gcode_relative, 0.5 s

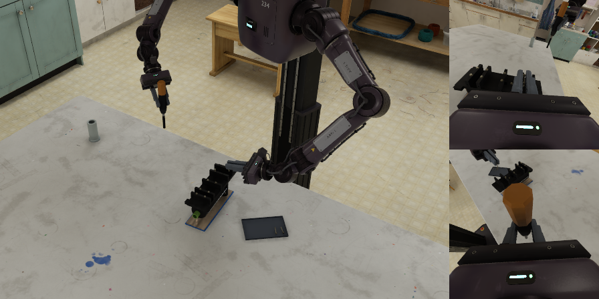R 407 -220 239, 20 74 -65, 97 -26 0, 28. L 384 162 167, 41 -89 -21, -89 -44 12, 6. Base. Camera 1302 1258 1332, -50 -62 -61, -78 62 1

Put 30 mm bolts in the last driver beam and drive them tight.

T1 G91 G1 X0.2 Y-0.3 Z-0.2 A0.0 B0.0 C0.0 S0.4
T2 G91 G1 X3.8 Y-16.2 Z-14.6 A-2.6 B-11.8 C-0.7 S3.5
